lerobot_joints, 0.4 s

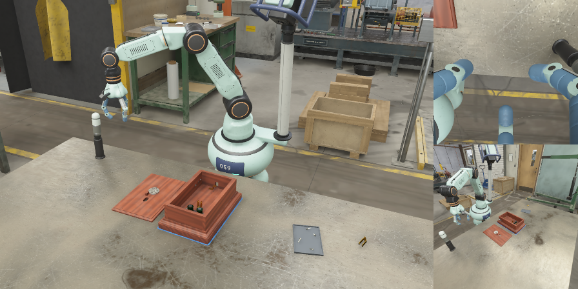R joints 56 21 81 9 74 59, 292 -419 255, -4 3 -100, -46 -89 -1, 65, tips 0 -48 148, 32 18 147, -32 18 147. Torso joints 180. Base. Camera 1561 565 907, -82 -34 -45, -39 92 2
{"j1.pos": 56.2, "j2.pos": 21.0, "j3.pos": 81.2, "j4.pos": 8.6, "j5.pos": 74.3, "j6.pos": 59.0, "grip.pos": 46, "thumb_x.pos": 0.0, "thumb_y.pos": -47.9, "thumb_z.pos": 147.8, "index_x.pos": 32.0, "index_y.pos": 18.3, "index_z.pos": 147.4, "middle_x.pos": -31.7, "middle_y.pos": 18.3, "middle_z.pos": 147.3, "t1.pos": 180.0, "forward.pos": 0.0, "left.pos": 0.0, "turn_left.pos": 0.0}

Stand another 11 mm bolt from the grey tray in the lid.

{"j1.pos": 47.6, "j2.pos": 11.5, "j3.pos": 97.7, "j4.pos": 8.8, "j5.pos": 66.6, "j6.pos": 65.0, "grip.pos": 63, "thumb_x.pos": 0.0, "thumb_y.pos": -52.2, "thumb_z.pos": 146.4, "index_x.pos": 45.4, "index_y.pos": 26.5, "index_z.pos": 146.0, "middle_x.pos": -45.2, "middle_y.pos": 26.6, "middle_z.pos": 146.0, "t1.pos": 180.0, "forward.pos": 0.0, "left.pos": -0.1, "turn_left.pos": 0.0}
